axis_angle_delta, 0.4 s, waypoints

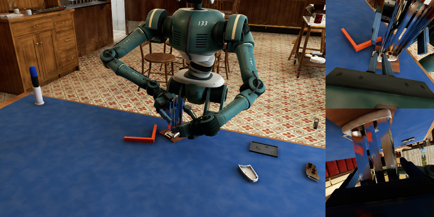R 421 77 105, 42 84 -35, -90 44 0, 110. L 466 84 65, -39 -79 -47, -90 44 0, 14. Base. Camera 1423 457 670, -81 -37 -44, -42 91 1

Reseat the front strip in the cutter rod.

left position: -1.4 -3.0 -1.8; rotation: -0.42 0.91 0.03 0.5
base: 0.0 0.0 0.0
